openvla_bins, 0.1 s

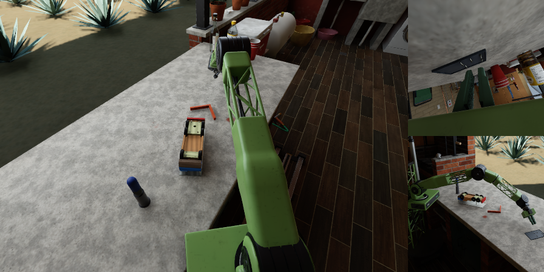R 205 -476 1357, 54 -5 84, -66 -64 39, 11. Base. Head -8 48. Camera 740, 0 -67 -74

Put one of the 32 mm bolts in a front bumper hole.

128 128 133 128 128 128 27 128 128 128 128 128
